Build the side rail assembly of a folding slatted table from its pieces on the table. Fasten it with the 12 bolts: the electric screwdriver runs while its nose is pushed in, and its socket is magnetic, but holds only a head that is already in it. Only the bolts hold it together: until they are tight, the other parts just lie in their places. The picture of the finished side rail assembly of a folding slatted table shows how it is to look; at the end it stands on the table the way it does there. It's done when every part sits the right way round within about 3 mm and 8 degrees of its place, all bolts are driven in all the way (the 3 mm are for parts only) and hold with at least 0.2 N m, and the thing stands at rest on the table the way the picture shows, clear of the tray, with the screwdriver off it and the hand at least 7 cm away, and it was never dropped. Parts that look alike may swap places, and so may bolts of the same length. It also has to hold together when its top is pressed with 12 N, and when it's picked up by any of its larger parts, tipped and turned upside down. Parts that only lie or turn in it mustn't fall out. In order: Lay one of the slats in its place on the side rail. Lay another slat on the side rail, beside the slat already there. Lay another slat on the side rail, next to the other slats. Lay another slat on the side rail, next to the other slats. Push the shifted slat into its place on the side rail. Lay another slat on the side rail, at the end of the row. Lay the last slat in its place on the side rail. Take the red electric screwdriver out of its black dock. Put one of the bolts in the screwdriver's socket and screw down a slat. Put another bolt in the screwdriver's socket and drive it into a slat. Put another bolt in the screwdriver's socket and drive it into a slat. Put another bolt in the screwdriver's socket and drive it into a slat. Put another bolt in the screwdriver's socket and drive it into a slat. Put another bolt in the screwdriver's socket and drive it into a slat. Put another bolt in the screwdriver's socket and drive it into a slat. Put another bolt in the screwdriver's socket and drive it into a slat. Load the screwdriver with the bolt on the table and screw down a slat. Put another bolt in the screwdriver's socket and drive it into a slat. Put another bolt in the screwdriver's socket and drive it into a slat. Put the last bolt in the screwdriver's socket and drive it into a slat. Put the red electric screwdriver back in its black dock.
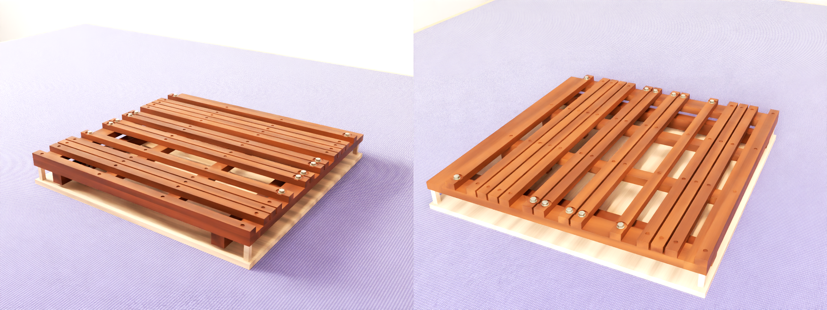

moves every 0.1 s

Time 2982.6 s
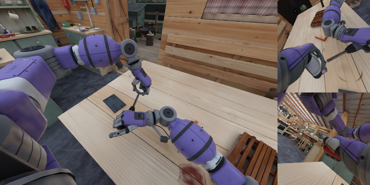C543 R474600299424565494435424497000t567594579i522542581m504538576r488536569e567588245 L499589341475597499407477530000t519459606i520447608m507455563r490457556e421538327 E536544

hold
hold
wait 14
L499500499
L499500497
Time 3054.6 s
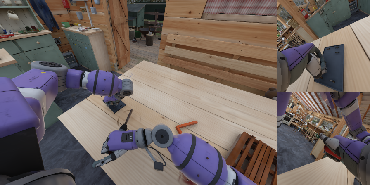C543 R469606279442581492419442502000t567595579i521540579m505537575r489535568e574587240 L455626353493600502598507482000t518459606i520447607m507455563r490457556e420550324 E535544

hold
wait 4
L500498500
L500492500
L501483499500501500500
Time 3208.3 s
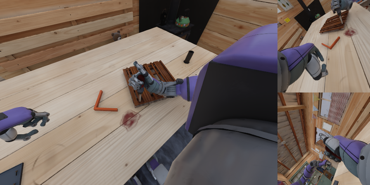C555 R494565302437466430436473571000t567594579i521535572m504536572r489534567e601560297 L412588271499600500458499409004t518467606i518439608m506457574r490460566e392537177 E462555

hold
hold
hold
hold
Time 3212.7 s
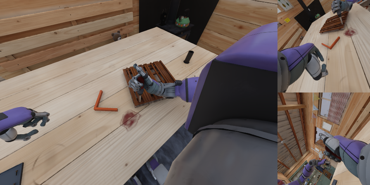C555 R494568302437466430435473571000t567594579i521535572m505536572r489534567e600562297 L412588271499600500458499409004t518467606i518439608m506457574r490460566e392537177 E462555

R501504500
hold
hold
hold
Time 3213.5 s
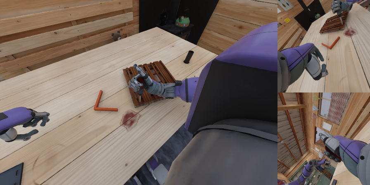C555 R494568302437467430435472571000t567594579i521535572m505536572r489534567e600562296 L412588271499600500458499409004t518467606i518439608m506457574r490460566e392537177 E462555

hold
hold
Rr500503493
Rm501502492
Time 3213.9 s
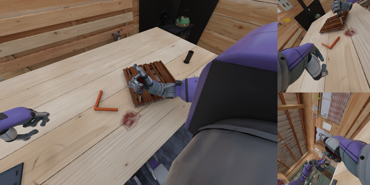C555 R494568302437467430435472571000t567594579i522535572m505535572r489533567e600562297 L412588271499600500458499409004t518467606i518439608m506457574r490460566e392537177 E462555

hold
R501504501
Rm500502492
hold
R500504500
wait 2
Re497493511
hold
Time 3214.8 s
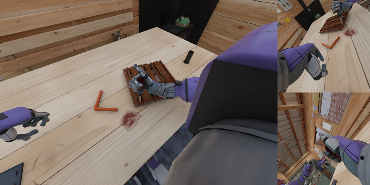C555 R494568302437467430435472571000t567594579i522535572m505535572r489533566e600561298 L412588271499600500458499409004t518467606i518439608m506457574r490460566e392537177 E462555

hold
hold
R501502501498499500500
R501499500498497500500
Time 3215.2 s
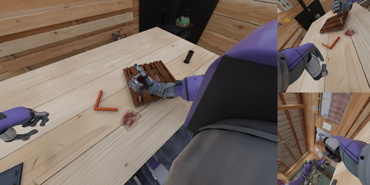C555 R494568302438467429435472571000t567594579i522535572m505535572r489533567e600559300 L412588271499600500458499409004t518467606i518439608m506457574r490460566e392537177 E462555

R502499500498495501500
R502500499498495501500
R501501499499497500500
R500500500499501500500
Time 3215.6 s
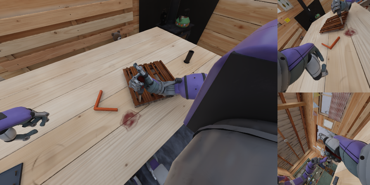C555 R495567302442466426431473567000t567594579i521535572m505535572r489533566e599558301 L412588271499600500458499409004t518467606i518439608m506457574r490460566e392537176 E462555

R500499501
R500498501499502500500
R500496501
R500495500
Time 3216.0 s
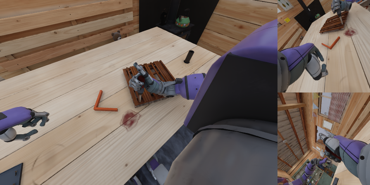C555 R495566302440465428433473569000t567594579i521535572m505535572r489533566e600558300 L412588271499600500458499409004t518467606i518439608m506457574r490460566e392537176 E462555

R500497499500500500500
R499499499
hold
hold
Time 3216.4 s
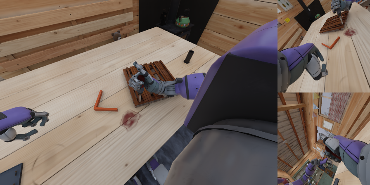C555 R494565302440465428433473569000t567594579i521535572m505535572r489533566e600558300 L412588271499600500458499409004t518467606i518439608m506457574r490460566e392537176 E462555

hold
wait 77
R500496500 L496501496500497500500t500502500i500498500
R500489500 L489502490499492499500
R499481498502500500500 L478503481499485499500t500505500i500495500
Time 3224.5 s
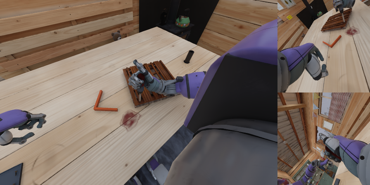C555 R494562302440465428433473569000t567594579i521535572m505535572r489533566e600556301 L409588268500600499465499406007t518469606i518437608m506456574r490460566e393536174 E462555

R497473493505501500500 L467504473499478498500t500506501i499495500
R493477485511501501500 L459505467498473498500t500504500
R486494474519502503500 L456507465497471498500t499507501i499493500
R482511466524502504500 L456508466497472499500t499504500i499496500
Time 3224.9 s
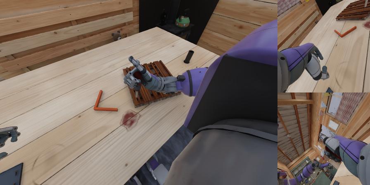C555 R490558294440478423435458563000t567594579i521535572m505535572r489533566e601553302 L392591254504600496504496400017t517476607i517430608m506456574r490460566e398532160 E462555

R481518462526501505500 L456507467497472499500t499508500i499492500
R481518461527499505500 L458506467497472499500t500503499i500497500
R479518462527498505500 L459506467497471500500t499507501i499493501
R478519461527497505500 L457506466496470500500t500503500i500497500
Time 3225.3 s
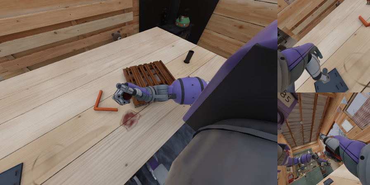C555 R482566277441503419439432541000t567594579i521535572m505535572r489533566e595566300 L375594240507600495544492411027t516482607i516424608m506456574r490460566e403527152 E462555

R478519461527495505500 L457506467496471500500t499508506i499493506
R480518462526493505500 L458508467496473500500t499503501i499498501
R480518463526492504500 L459510466495473500500t499507508i499493508
R479519462526490504500 L465515470496477500500
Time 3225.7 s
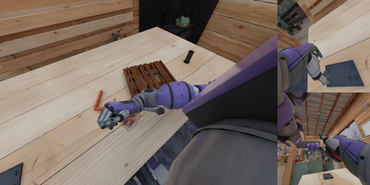C555 R473575261448528419443418508000t567594579i521535572m505535572r489533566e584575303 L357597225511599492576487436037t515489613i515417615m506456574r490460566e405526149 E462555

R479519461525489504500 L479525481497486500500t500507511i500490513
R479520460524487504500 L491531492498493500500t500508510
R479520461523486504500 L497529498i500495506
R479520463522485504500 L499520500t501504503
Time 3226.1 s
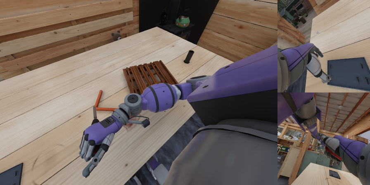C555 R464584244460551423451418471000t567594579i521535572m505535571r489533566e566579310 L353609222512599491581485444051t515498624i515408625m506456574r490460566e403528152 E462555

R479520461522483503500 L500510500
R480520460521482502500
R480520460520481502500 Lt499501500
R480520462519481502500e430489500
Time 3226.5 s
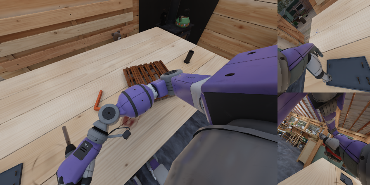C555 R456593227477569432467429438000t567594579i521535572m505535571r489533566e538577316 L353610222512599491581486444052t516499625i515407626m506456574r490460566e403529153 E462555

R481519464517481501500 Lt499500500
R484515470514484500500
R488510479510489500500
R492505488506493501500
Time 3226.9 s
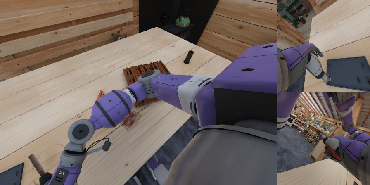C555 R451600217489579440481439423000t567594579i521535572m505535571r489533566e515574312 L353611222512599491581486444051t515499625i515407626m506456574r490460566e403529153 E462555

R496501495
hold
R500499500
hold
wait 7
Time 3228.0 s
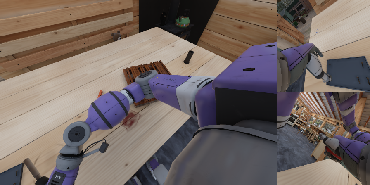C555 R450600216491580441483441421000t567594579i521535572m505535571r489533566e512573311 L353611222512599491581486444051t515499625i515407626m506456574r490460566e402529153 E462555

hold
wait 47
L505502495
L510504488
L514505483
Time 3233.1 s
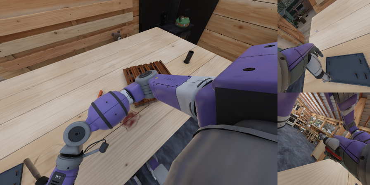C555 R450600216491580441483441421000t567594579i521535572m505535571r489533566e512573311 L356612219511599491581486444051t515499625i515407626m506456574r490460566e404528151 E462555

L515506481e510493486
L512509486
L506511493
L502508500
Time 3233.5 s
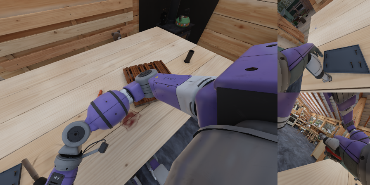C555 R450599215490581441483441421000t567594579i521535572m505535571r489533566e511573311 L360614214511599491581486444051t515499625i515407626m506456574r490460566e406525147 E462555

L501505503
L501502503
L502501503
L502501504
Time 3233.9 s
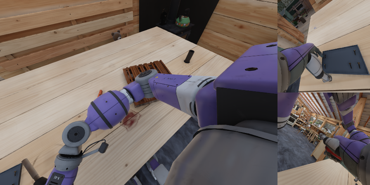C555 R450599215490581441483441421000t567594579i521535572m505535571r489533566e512573311 L361615215511599491581486444051t515499625i515407626m506456574r490460566e406526148 E462555

L502502503
L503502503
L504502503
L505502503
